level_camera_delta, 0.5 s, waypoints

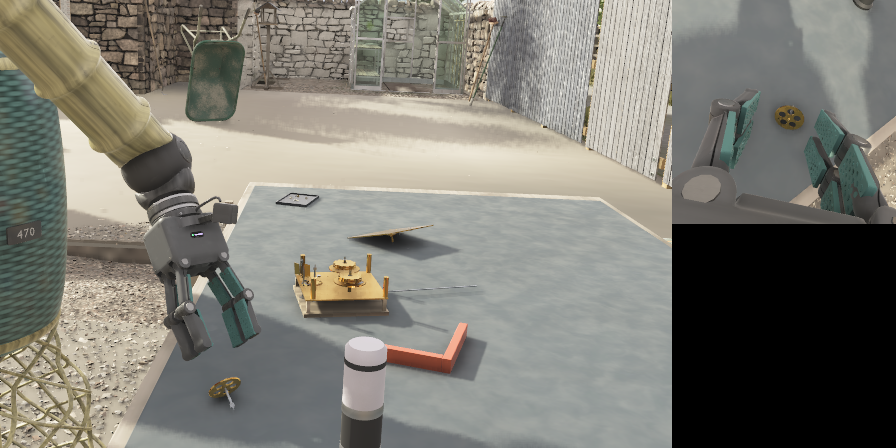R -122 358 811, 42 78 -47, -71 -5 -71, 58. Camera 428, 1 26 97, 100 -5 0

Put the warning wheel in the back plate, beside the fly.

R503511493445488484491
